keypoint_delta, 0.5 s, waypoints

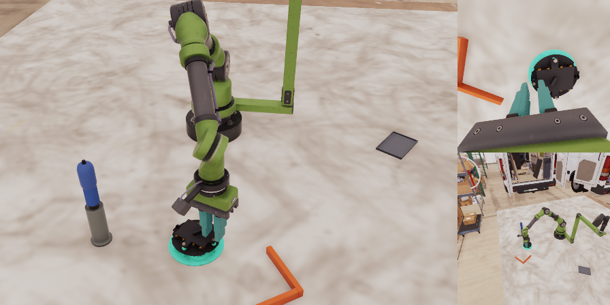R -35 719 705, 0 100 -1, -88 1 47, 20. Camera 787, 0 59 81, 100 0 0

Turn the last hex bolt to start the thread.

R498513496498501509506500505
